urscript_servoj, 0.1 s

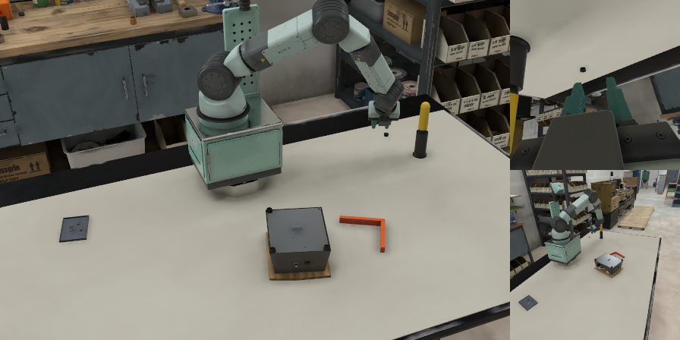R joints -55 54 21 100 38 33 59, 52 492 129, -55 25 -80, -42 -91 1, 32. Camera 1723 -533 1198, -79 28 -54, 35 94 -3
servoj([-0.9523, 0.9478, 0.3685, 1.7378, 0.6655, 0.5775, 1.0211])
rq_move(168)

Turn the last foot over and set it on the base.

servoj([-1.0056, 1.0343, 0.4110, 1.6460, 0.7152, 0.5370, 1.0459])
